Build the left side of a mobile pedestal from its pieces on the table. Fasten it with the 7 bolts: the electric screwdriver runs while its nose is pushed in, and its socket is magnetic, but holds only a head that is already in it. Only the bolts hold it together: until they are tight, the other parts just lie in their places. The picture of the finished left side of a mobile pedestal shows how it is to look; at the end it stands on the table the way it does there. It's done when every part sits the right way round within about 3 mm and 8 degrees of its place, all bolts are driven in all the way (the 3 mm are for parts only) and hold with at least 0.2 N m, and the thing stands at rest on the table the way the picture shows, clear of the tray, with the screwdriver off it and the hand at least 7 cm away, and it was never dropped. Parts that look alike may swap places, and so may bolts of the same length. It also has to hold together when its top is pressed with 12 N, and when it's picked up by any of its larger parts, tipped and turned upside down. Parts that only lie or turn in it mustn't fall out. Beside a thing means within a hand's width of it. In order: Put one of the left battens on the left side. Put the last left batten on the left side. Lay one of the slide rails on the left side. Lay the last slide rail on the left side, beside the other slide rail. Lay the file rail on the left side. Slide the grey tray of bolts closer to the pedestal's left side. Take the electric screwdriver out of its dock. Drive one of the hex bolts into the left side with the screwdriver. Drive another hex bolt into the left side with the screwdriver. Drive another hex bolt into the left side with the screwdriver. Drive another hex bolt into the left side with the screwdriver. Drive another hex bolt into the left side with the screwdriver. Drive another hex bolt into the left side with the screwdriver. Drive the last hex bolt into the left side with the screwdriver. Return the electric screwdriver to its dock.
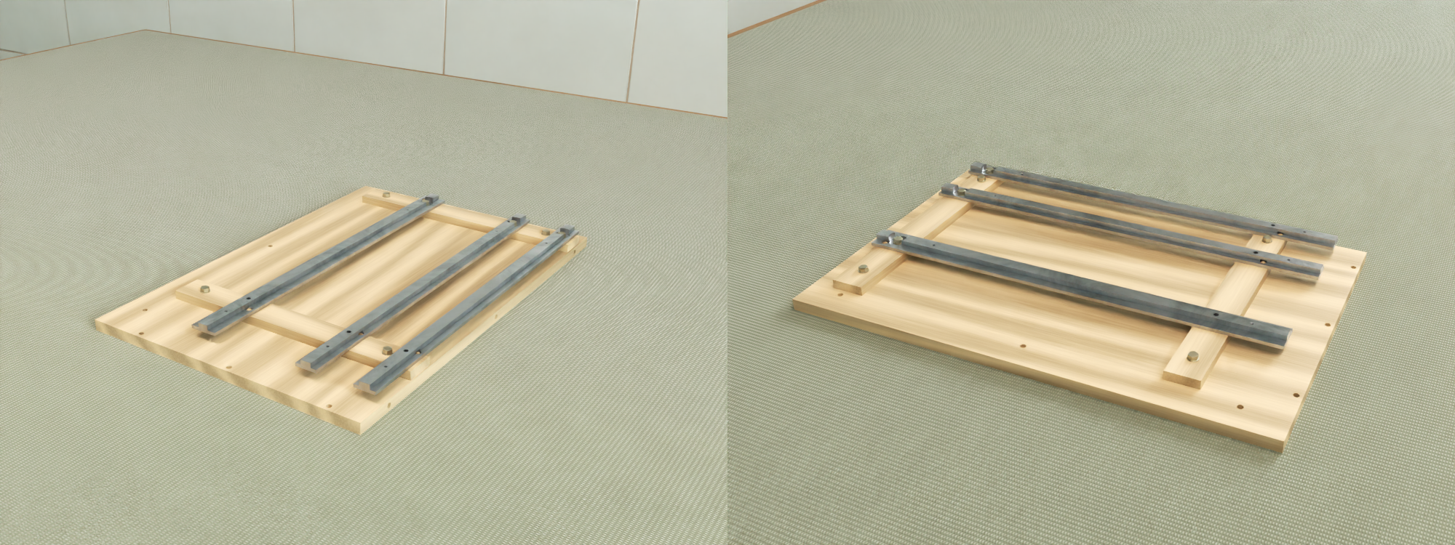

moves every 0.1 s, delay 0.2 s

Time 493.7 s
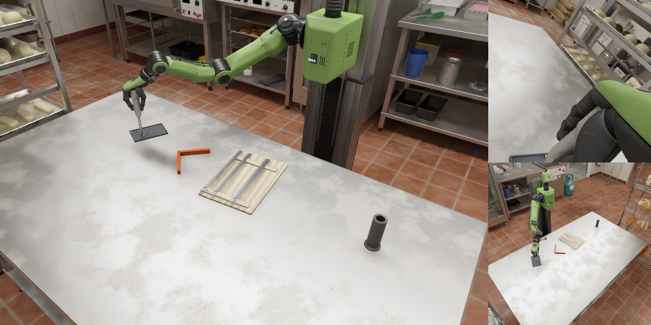C537 R384679580491600500401491508021t516516624i524550625m507554626r489543557e472658617

R501492500
R498487501500500499500
R495484501
R494486500500499500500
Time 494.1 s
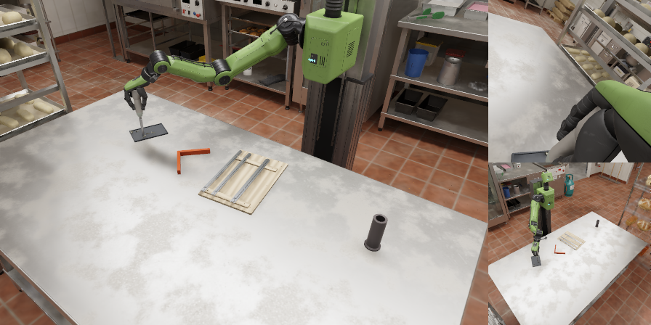C537 R385677580491600499401491509021t516516624i524550625m507554626r489543557e471657617

R496491500
hold
hold
hold
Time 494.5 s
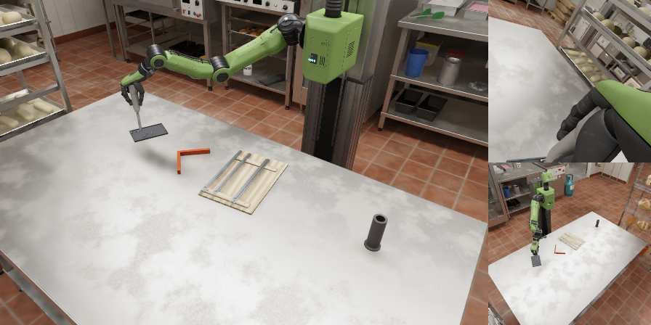C537 R383673580491600499401491508021t516516624i524550625m507554626r489543557e470654616

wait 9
Rt500522496
hold
hold
hold
Rt499522496
hold
hold
hold
R502500499
R507504498
R512509496
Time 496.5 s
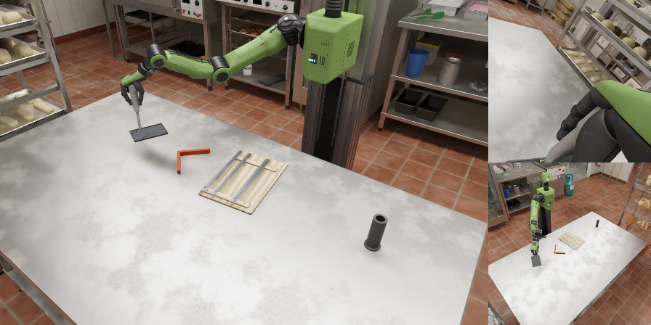C537 R383673580491600499401491508021t516516624i524550625m507554626r489543557e470654616

R511510496
R507508498
R503505499
R501503499
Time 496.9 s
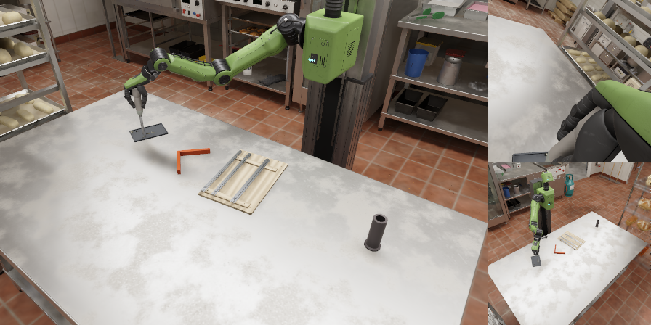C537 R386677578491600499401491508021t516516624i524550625m507554626r489543557e472658617

R499501498500499500500
R497501496500498500500
R494501493500497500500
R492501492500497500500
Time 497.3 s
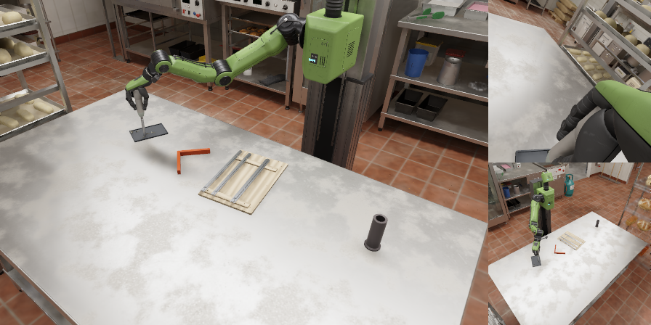C537 R387678578491600499401491507021t516516624i524550625m507554626r489543557e472658617

R491501492500497500500
R492501492500496500500
R493501492500496500500
R493501494500497501500
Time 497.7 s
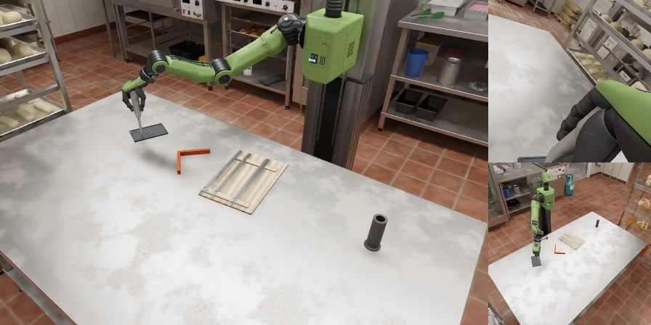C537 R383678575492600499400492502021t516516624i524550625m507554626r489543557e471655613

R494501495500498501500
R496501495500498500500
R497500496
hold
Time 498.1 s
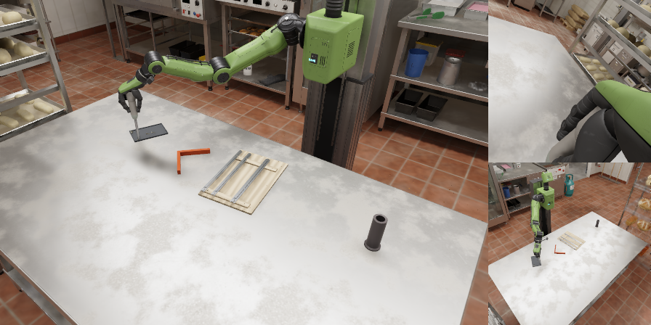C537 R381678573492600499400492498021t516516624i524550625m507554626r489543557e470652611

R499497499
R499494499
R497492500
R494490502499500501500
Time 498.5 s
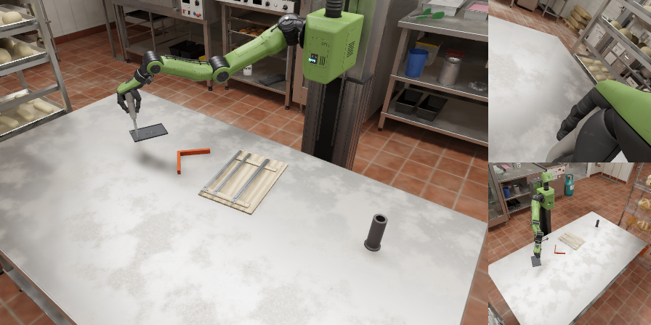C537 R380678572492600499400492497021t516516624i524550625m507554626r489543557e470651610

R492488503
R491489503500499500500
R494493502
R498497501
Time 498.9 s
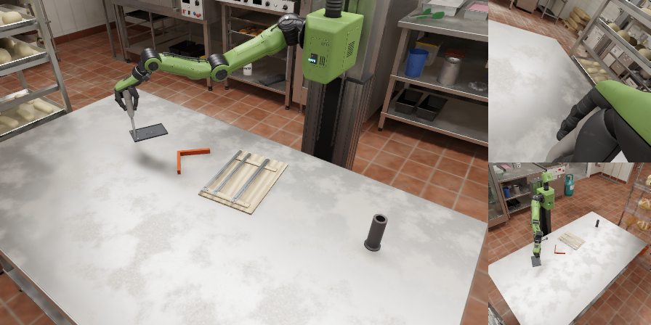C537 R378674573491600498400491497021t516516624i524550625m507554626r489543557e468647609

hold
hold
hold
Rt498522496
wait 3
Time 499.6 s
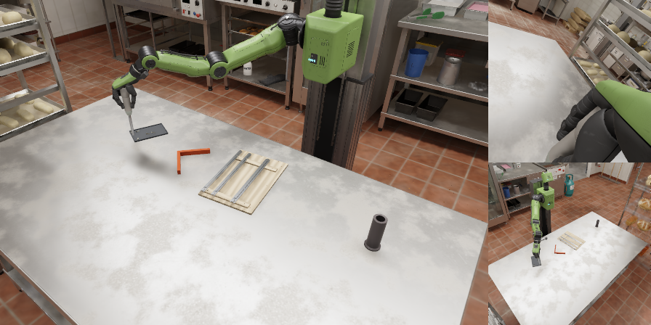C537 R376673573491600498400491496021t516516624i524550625m507554626r489543557e468646609

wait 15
R500496500
R500490500e500492500
R501482501e500484501
R501477501e501479501
R501480500e501481501
R501487500
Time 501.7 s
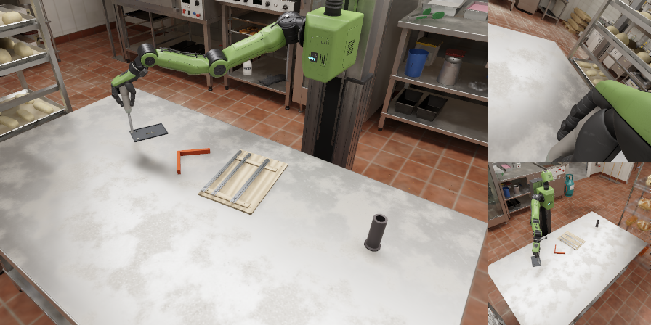C537 R376668573491600498400491496021t516516624i524550625m507554626r489543557e468641609

hold
hold
hold
R501498500
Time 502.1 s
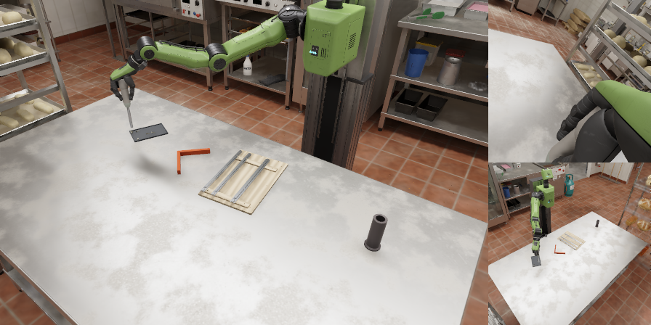C537 R376665573491600498400491496021t516516624i524550625m507554626r489543557e468638609

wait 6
Ri498496498
hold
R501499501499501501500i498495498
R501500502498502501500
R501501502498503501500
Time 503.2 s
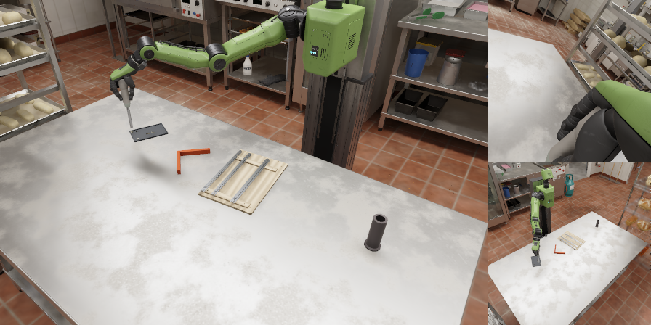C537 R376664573491600498400491496021t516516624i523551625m507554626r489543557e468639609

R501501502497504501500
R501502503497504502500
R501503503496505502500
R501504504495506503500
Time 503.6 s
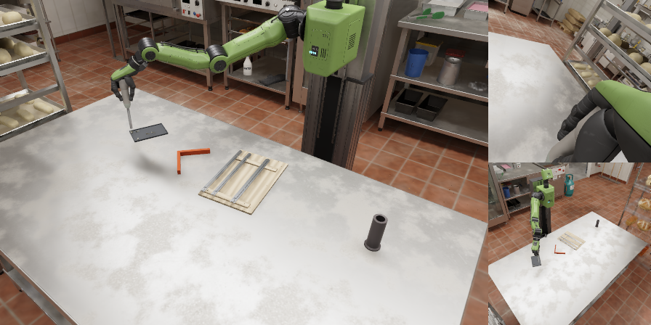C537 R376665574489599495401489502021t516516624i523551625m507554626r489543557e469641611

R501506505494507503500
R502508507492509504500
R503509509490511504500
R504511511489512505500
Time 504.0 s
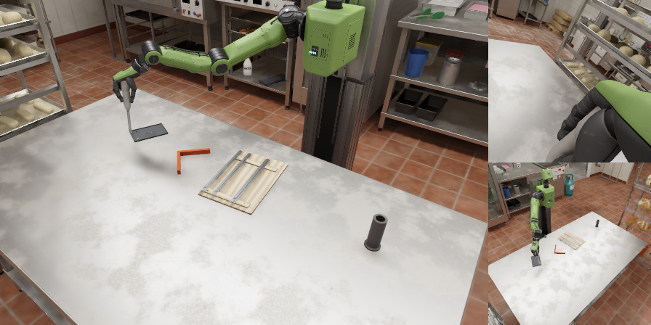C537 R376668575484598489402486512021t516516624i523551625m507554626r489543557e470647615

R505510511488512505500
R507510511487512506500
R507509511486511506500
R509509512486510506500
